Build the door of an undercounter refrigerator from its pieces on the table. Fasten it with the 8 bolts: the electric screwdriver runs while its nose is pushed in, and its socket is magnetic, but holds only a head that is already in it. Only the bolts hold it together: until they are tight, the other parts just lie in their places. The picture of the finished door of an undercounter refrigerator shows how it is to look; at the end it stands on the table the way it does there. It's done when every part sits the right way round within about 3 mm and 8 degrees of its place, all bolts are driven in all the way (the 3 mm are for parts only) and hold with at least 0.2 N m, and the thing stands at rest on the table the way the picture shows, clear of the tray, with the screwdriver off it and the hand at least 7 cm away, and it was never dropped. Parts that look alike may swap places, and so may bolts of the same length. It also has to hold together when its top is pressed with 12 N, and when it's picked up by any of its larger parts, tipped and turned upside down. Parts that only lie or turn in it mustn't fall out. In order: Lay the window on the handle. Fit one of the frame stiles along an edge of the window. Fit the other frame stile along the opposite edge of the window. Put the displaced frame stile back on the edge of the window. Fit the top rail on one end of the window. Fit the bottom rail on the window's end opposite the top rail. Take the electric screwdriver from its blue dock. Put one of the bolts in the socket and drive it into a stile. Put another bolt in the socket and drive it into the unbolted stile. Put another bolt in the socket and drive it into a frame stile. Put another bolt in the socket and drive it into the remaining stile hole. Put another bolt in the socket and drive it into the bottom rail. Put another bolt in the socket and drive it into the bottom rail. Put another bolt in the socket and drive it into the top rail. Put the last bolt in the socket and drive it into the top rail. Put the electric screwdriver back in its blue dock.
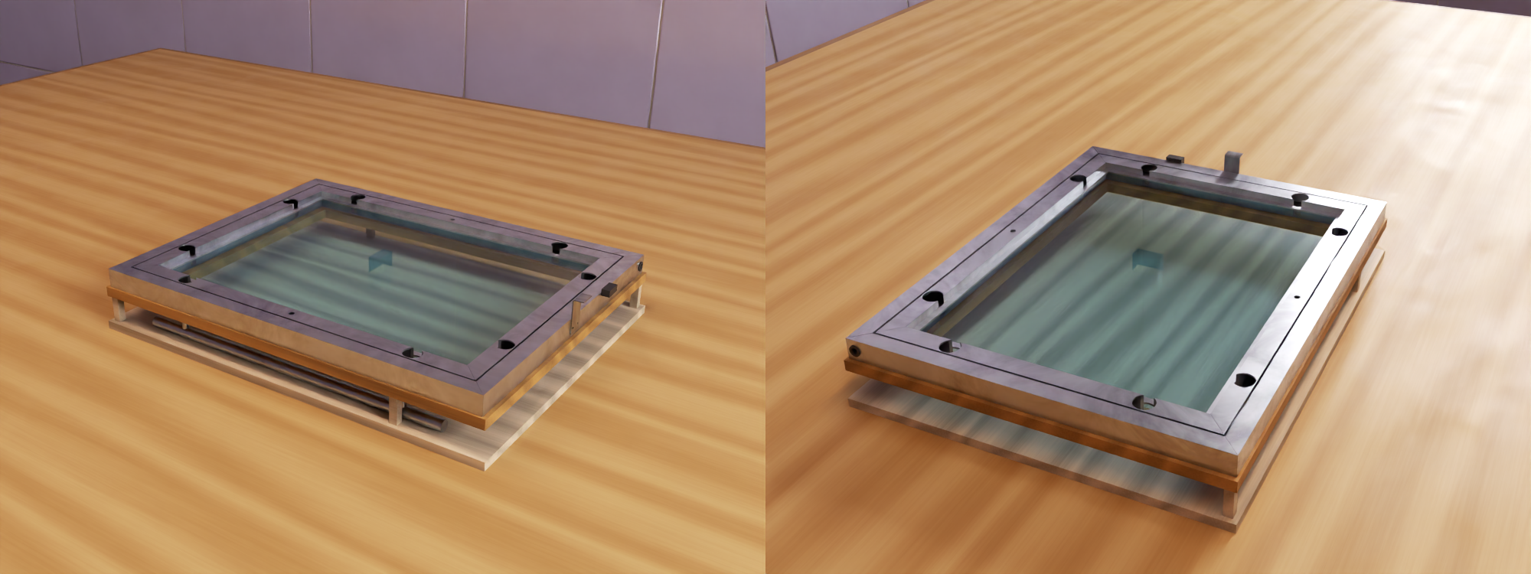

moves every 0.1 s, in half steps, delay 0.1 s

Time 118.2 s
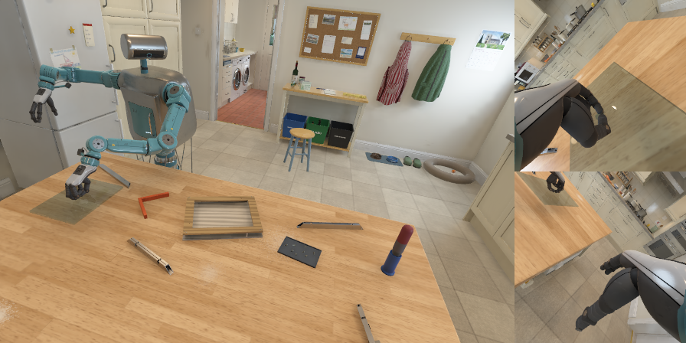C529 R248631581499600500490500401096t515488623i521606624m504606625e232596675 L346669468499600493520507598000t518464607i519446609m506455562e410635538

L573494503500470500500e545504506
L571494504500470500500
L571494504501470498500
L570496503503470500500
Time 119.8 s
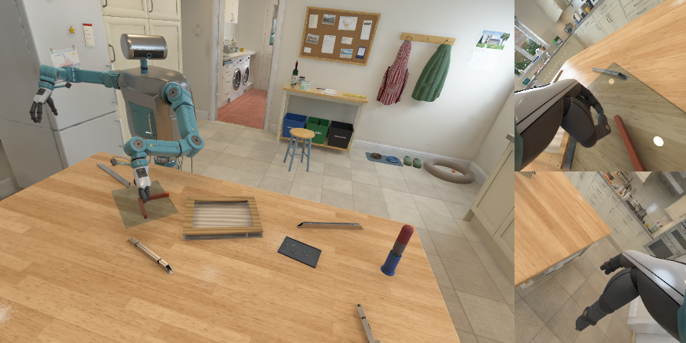C529 R248631581499600500490500401096t515488623i521606624m504606625e232596675 L408669470504600495436507577000t518464607i519446609m506455562e438636546

L571492504500470500500
L573492503501470498500e525486505
L571492502500472497500
L573490503498472499500
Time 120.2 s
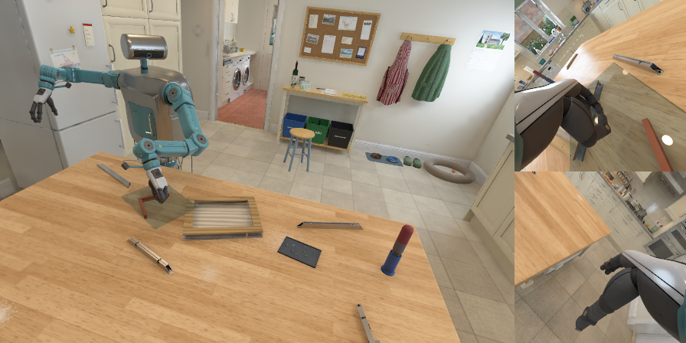C529 R248631581499600500490500401096t515488623i521606624m504606625e232596675 L421669471505600496423507563000t518464607i519446609m506455562e443634547

L571492504500470500500
L573492503500470500500
L570492503500470500500
L568494502500470500500
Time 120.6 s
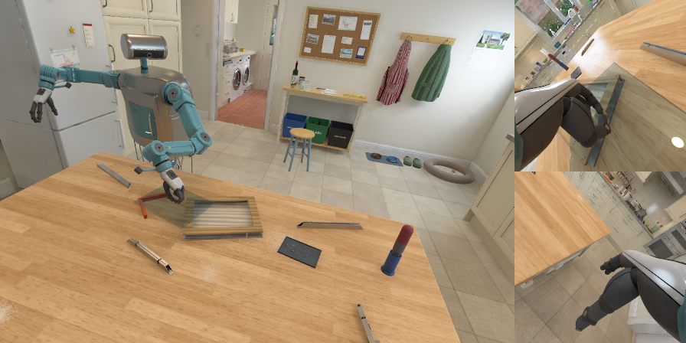C529 R248631581499600500490500401096t515488623i521606624m504606625e232596675 L436668471506600497411507545000t518464607i519446609m506455562e446633548

L568492502500470500500
L570492503500472500500
L571492504500472497500
L570494506500470497500
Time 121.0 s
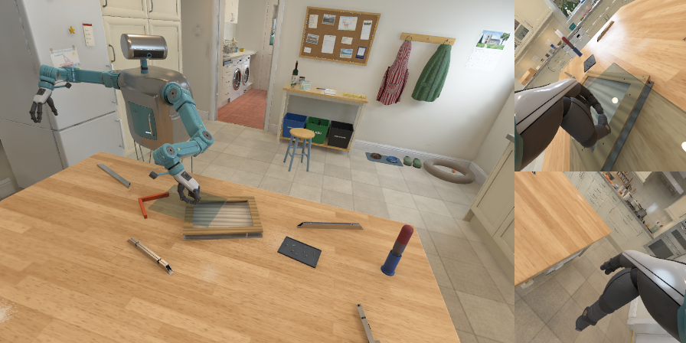C529 R248631581499600500490500401096t515488623i521606624m504606625e232596675 L451669471506600498403506525000t518464607i519446609m506455562e448631548

L570494503498470499500
L568494502500472500500
L566496502500474500500
L563498502498474499500t501486491
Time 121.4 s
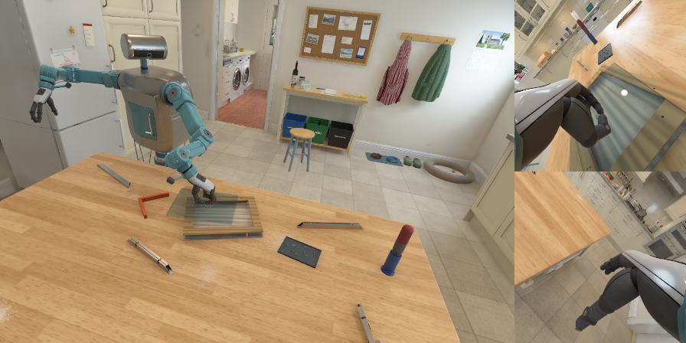C529 R248630581499600500490500401096t515488623i521606624m504606625e232596675 L466669472507600500400507504000t518464607i519446609m506455562e447627545

L554500503498478499500
L544502503500482500500
L534504502500486500500
L527506502498488499500
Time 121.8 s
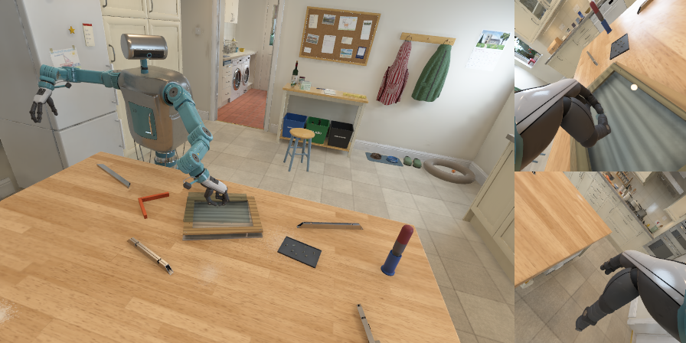C529 R248630581499600500490500401096t515488623i521606624m504606625e232596675 L477671472506600501401506488000t518464607i519446609m506455562e445624542

L522506502500492497500
L514508501501494498500
L506506502500496500500
L502506501
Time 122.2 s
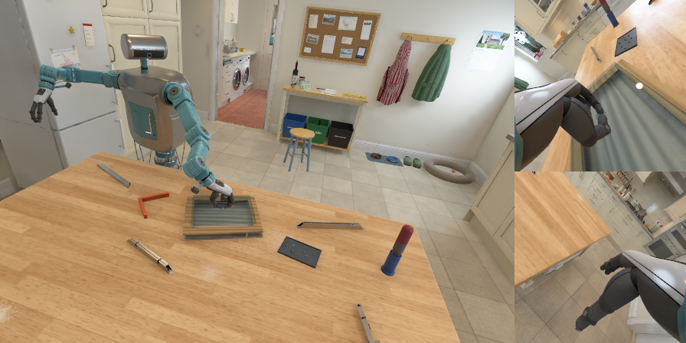C529 R248631581499600500490500401096t515488623i521606624m504606625e232596675 L482674472507600501402507482000t518464607i519446609m506455562e443623540

L500504500
L498502499
hold
L499496502
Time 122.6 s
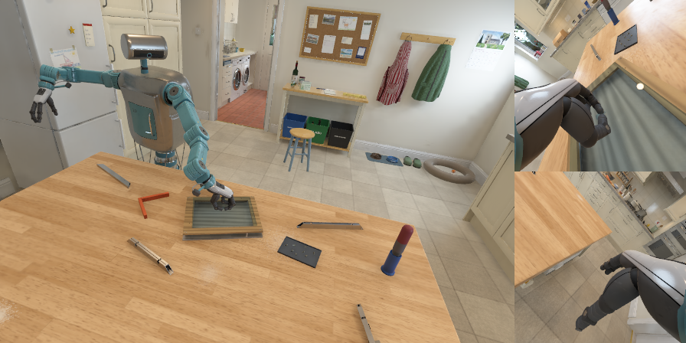C529 R248631581499600500490500401096t515488623i521606624m504606625e232596675 L482676472507600501402507482000t518464607i519446609m506455562e442623540

hold
hold
hold
hold
hold
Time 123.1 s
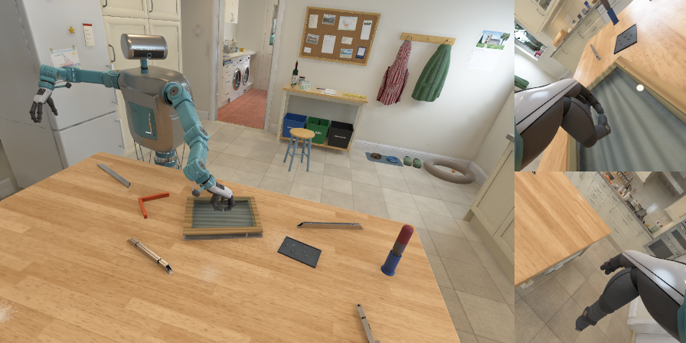C529 R248630581499600500490500401096t515488623i521606624m504606625e232596675 L482676472507600501402507482000t518464607i519446609m506455562e442623540

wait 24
L498494499
hold
L498496499
L500498500
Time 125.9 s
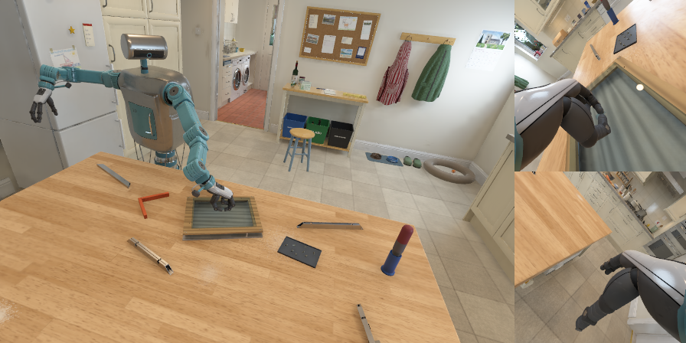C529 R248631581499600500490500401096t515488623i521606624m504606625e232596675 L481677472507600501402507482000t518464607i519446609m506455562e442623540

L500502500
L500502500
L500502500
hold
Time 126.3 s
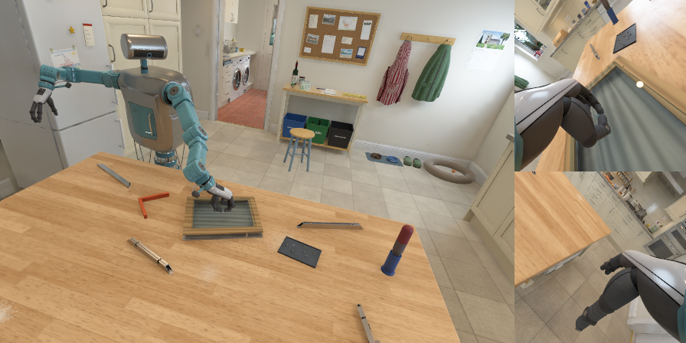C529 R248630582499600500490500401096t515488623i521606624m504606625e232596675 L481677472507600501402507482000t518464607i519446608m506455562e441623539

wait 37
L500500500
L500498500
L500496500
L500494500
L498492499
hold
L498490499
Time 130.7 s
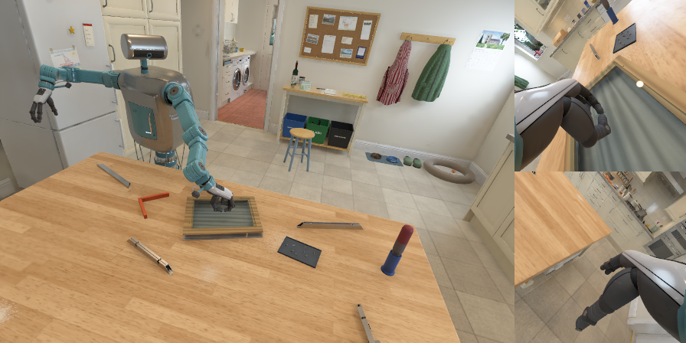C529 R248630581499600500490500401096t515488623i521606624m504606625e232596675 L481677472507600501402507482000t518464607i519446608m506455562e441623539

L500488500
hold
L502488501
hold
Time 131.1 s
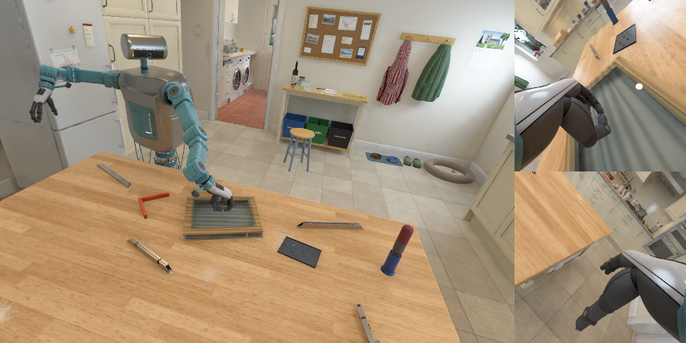C529 R248630581499600500490500401096t515488623i521606624m504606625e232596675 L481677472507600501402507482000t518464607i519446608m506455562e442623540

hold
hold
hold
hold
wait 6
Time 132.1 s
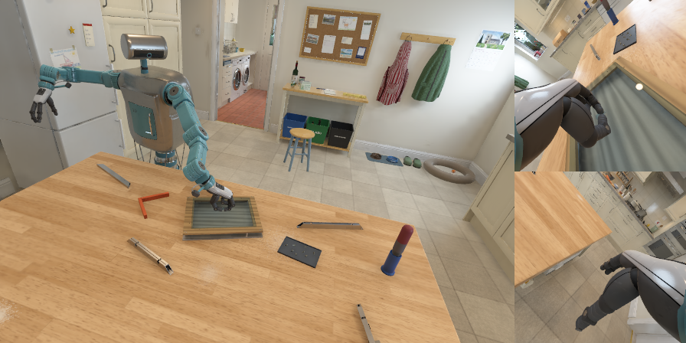C529 R248630581499600500490500401096t515488623i521606624m504606625e232596675 L481676472507600501402507482000t518464607i519446608m506455562e442623540

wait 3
L499492502
L497492503500502500500
L496494505
L496498505
L497500503
